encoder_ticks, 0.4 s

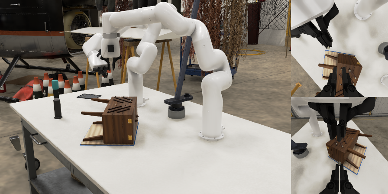R joints -8 -34 -24 157 42 85 54, 311 -272 253, 8 88 -47, 100 -9 0, 2. L joints 78 21 -18 78 6 83 122, 313 -186 311, 0 0 -100, -89 46 0, 12. Camera 1191 1366 635, -56 -78 -27, -81 58 -2
1958,1657,1770,3829,2531,3018,2666,2,2932,2283,1842,2931,2121,2991,3439,12

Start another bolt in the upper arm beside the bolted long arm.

1958,1657,1768,3829,2532,3019,2665,0,2920,2448,1830,2685,2171,3078,3704,12
